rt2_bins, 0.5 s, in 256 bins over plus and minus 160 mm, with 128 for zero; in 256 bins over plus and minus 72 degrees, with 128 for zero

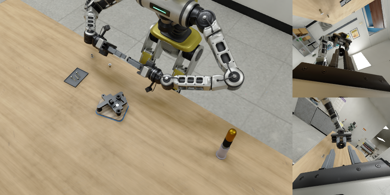R 345 -50 183, 0 100 -1, 64 1 77, 41. L 345 15 183, 0 -100 0, 76 0 65, 15. Base. Camera 1108 647 1228, -49 -34 -80, -60 80 2

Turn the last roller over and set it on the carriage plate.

0 128 137 129 129 128 128 171 128 128 128 128 128 128 235 128 128 128
